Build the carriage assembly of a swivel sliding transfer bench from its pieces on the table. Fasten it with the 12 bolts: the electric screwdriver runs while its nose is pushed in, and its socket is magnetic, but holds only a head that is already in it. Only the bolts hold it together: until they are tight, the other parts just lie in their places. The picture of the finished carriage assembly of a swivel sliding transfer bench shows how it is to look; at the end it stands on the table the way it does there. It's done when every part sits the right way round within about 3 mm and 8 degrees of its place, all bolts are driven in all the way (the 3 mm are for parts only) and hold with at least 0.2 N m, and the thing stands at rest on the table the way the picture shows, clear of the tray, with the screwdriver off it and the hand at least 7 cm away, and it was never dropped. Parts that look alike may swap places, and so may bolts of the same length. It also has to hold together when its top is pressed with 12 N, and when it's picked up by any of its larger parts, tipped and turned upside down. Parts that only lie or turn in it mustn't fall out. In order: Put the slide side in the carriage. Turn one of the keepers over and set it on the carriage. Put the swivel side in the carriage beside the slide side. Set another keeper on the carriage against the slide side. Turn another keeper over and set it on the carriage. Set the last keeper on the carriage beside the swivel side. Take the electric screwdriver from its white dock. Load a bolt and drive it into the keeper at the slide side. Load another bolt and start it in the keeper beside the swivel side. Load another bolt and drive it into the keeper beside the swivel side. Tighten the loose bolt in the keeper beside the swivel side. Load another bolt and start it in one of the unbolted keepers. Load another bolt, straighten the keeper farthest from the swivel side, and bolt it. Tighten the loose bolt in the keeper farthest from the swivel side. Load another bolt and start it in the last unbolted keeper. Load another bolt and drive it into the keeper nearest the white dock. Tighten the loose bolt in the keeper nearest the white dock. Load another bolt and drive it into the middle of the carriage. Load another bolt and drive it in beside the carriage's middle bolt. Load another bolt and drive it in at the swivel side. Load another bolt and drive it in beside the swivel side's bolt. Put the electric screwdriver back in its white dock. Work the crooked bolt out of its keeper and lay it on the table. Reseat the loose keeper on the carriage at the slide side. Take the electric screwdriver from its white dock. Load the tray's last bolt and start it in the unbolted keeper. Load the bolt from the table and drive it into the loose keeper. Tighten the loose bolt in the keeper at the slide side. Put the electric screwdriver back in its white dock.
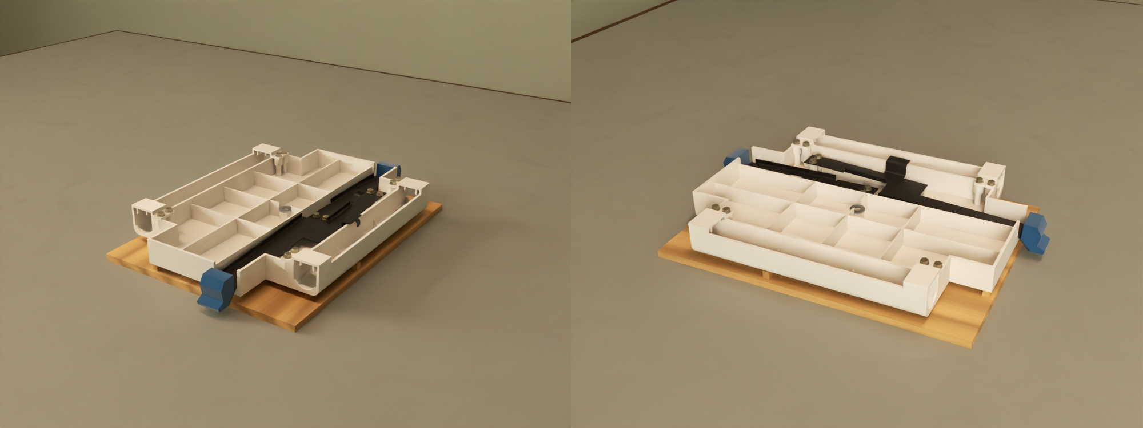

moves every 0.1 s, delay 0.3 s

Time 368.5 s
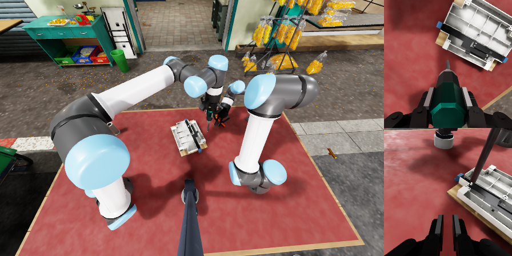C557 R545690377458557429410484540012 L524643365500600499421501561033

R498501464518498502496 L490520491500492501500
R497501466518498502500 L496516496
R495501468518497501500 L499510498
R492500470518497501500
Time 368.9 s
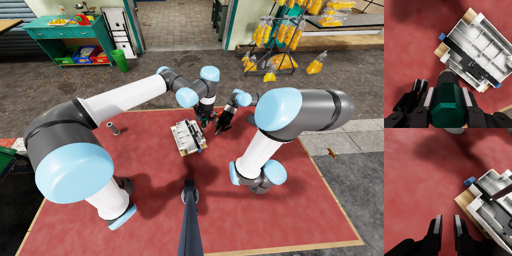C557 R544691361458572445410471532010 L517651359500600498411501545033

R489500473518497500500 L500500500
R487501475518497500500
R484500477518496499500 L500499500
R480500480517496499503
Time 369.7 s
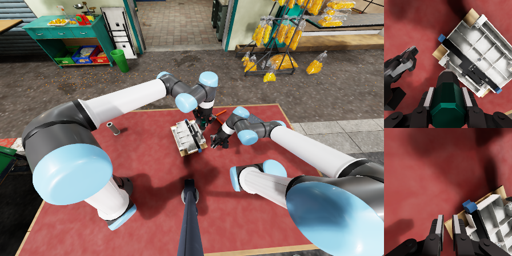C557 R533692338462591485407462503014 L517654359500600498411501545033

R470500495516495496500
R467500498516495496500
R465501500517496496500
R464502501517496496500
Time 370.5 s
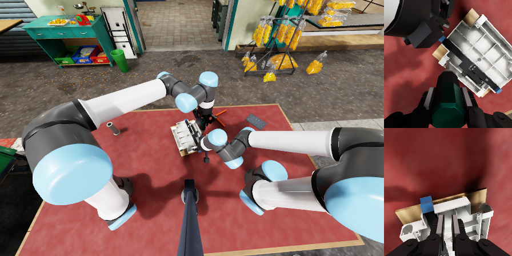C557 R505692335474593528405481474009 L517654359499600498411500545033

R467505502515496496500
R473513501512496497500
R482518500508497498500
R492517501504499499500
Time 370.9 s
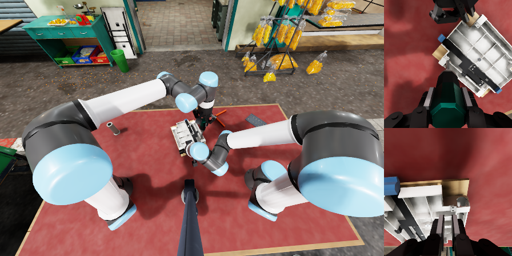C557 R489693336479585548406496465009 L517654359499600498411500545033

R498512501
hold
hold
hold
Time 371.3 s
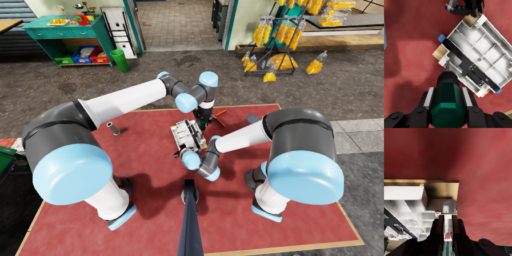C557 R484699336480582554407501463009 L517654359500600498411501545033

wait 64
R500502500
R500506500 L499501499
R499511500 L499503498
R499517500 L498504498
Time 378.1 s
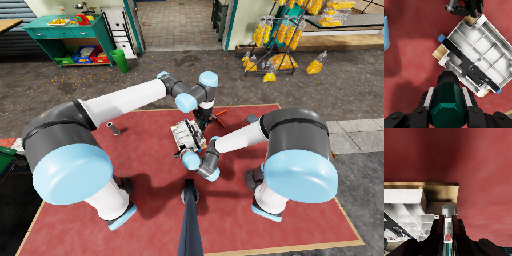C557 R484700336479582554407501463009 L517654359500600498411501545033

R499520500 L498504498
R500516500
R500511500
R500507500
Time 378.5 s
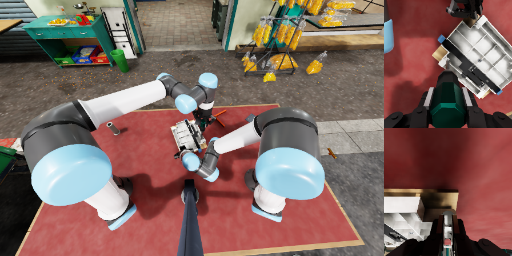C557 R484706336480582553407501463009 L516656358500600498411500545033

R500505501
hold
R500505501500501500497
hold
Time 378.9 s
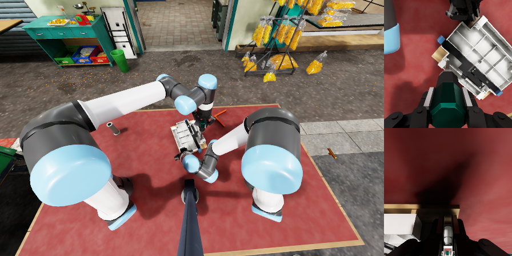C557 R484709336479582554407500463009 L516656358500600498411501545033

hold
R500505501500500499509
hold
hold
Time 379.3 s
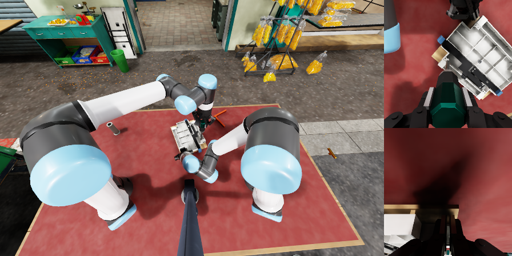C557 R483709336479581554407500464000 L516656358500600498411501545033

R501505501
hold
hold
hold
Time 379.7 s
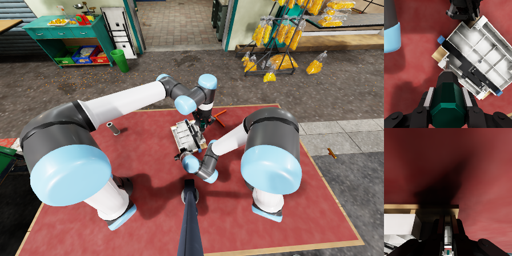C557 R483709336479581554407501464008 L516656358500600498411501545033

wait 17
L500500500
L500501500
hold
L500500500
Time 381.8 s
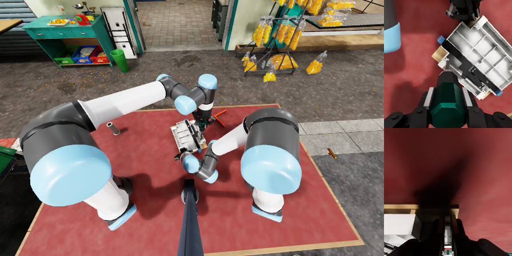C557 R483709336479581554407500464008 L516656358500600498411501545033

L500500500
L500500500
L500500500
L500501500
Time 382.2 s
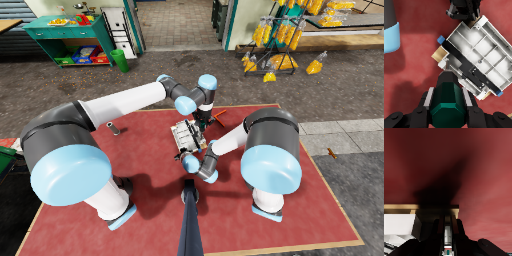C557 R483709336479581554407500464008 L516657358500600498411501545033

hold
hold
L500500500
hold
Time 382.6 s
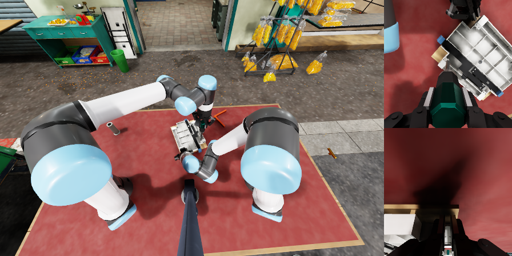C557 R483709336479581554407500464008 L516658358500600498411501545033

L500500500
L500500500
L500501500
hold
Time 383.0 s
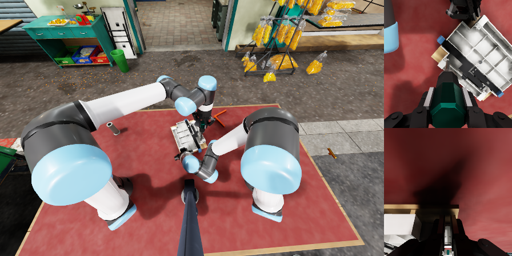C557 R483709336479581554407500464008 L516658358500600498411501545033

L499500500
L499500500
L500501499
hold
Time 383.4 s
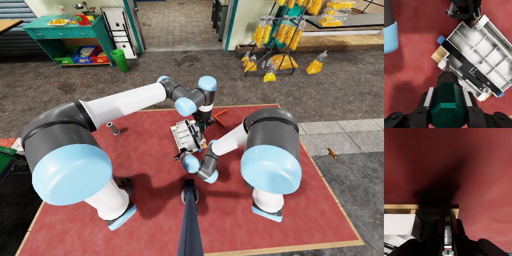C557 R483709336479581554407500464008 L516659358500600498411501545033

hold
L501501500
L501501501
hold
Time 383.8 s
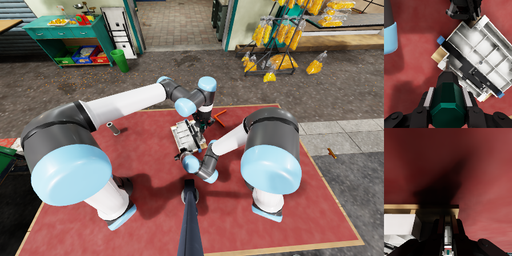C557 R483709336479581554407500464008 L516659358500600498411500545033

L499501501
hold
L499501500
L499500499500500500500
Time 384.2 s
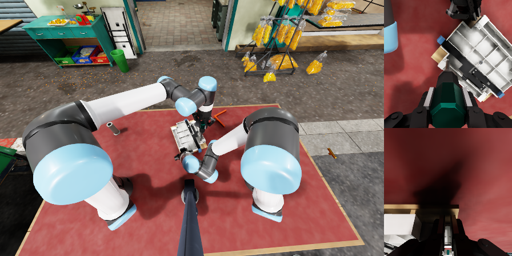C557 R483709336479581554407500464008 L516659358499600498411501545033

hold
L500501499
L501501499
L502501499
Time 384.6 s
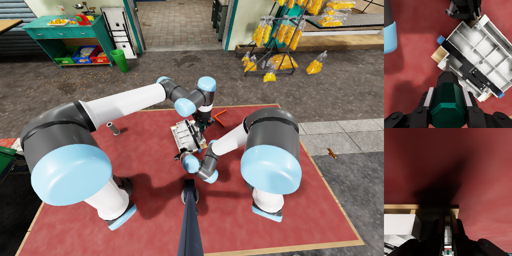C557 R483709336479581554407500464008 L516659358500600498411501545033

hold
hold
hold
hold
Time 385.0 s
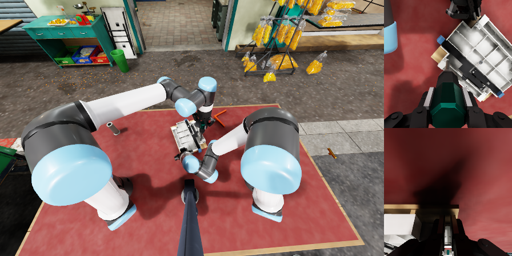C557 R483709336479581554407500464008 L516659358499600498411500545033

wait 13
L500501500
L500503500
L499506501
L499506501
hold
L500504500
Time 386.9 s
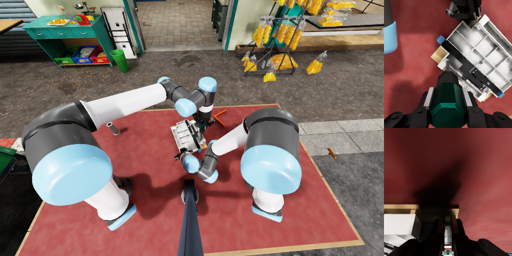C557 R483709336479581554407500464008 L516660358499600498411500545033

hold
hold
hold
hold
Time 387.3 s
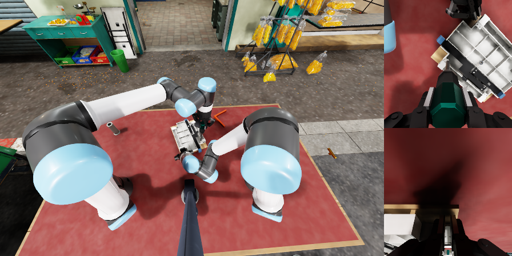C557 R483709336479581554407500464008 L516660358500600498411501545033

hold
hold
hold
hold
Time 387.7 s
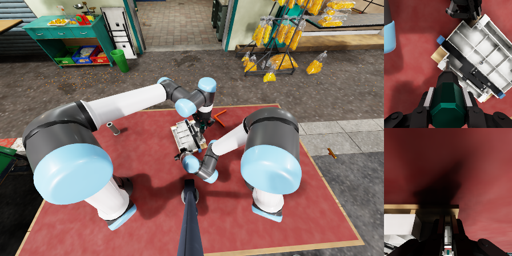C557 R483709336479581554407500464007 L516660358500600498411501545033

hold
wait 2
L500502499
L500499499
L500499499
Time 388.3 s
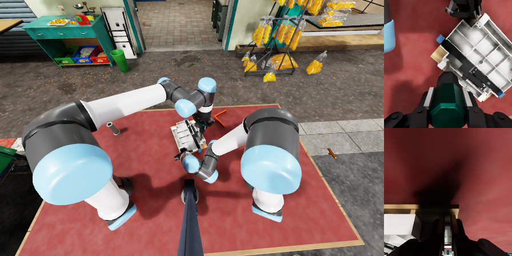C557 R483709336479581554407500464008 L516660358500600499411500545033

hold
hold
hold
hold
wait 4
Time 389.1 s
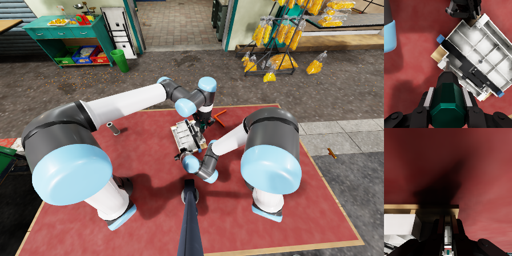C557 R483709336479581554407500464008 L516659358500600499411500545033

hold
hold
hold
hold
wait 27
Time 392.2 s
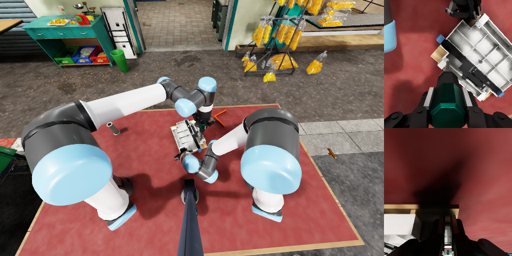C557 R483709336479581554407500464008 L516659358500600499411500545033

hold
hold
hold
hold
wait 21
